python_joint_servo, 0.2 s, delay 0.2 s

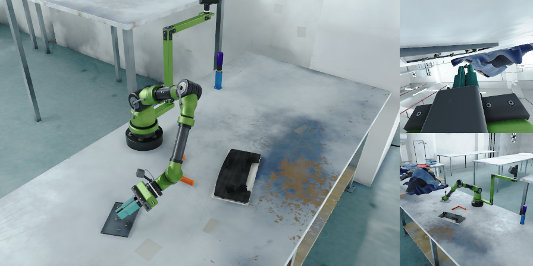R joints 3 58 -39 103 -74 47 -50, 276 -417 49, -35 -85 -39, 92 -39 1, 6. Camera 996 -1009 1005, -47 68 -56, 81 58 3
arm.servo_j([0.059, 1.021, -0.677, 1.791, -1.295, 0.817, -0.870])
arm.gripper.move(0.006)

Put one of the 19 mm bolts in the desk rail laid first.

arm.servo_j([-0.063, 0.748, -0.642, 1.912, -1.197, 0.907, -0.967])
arm.gripper.move(0.000)
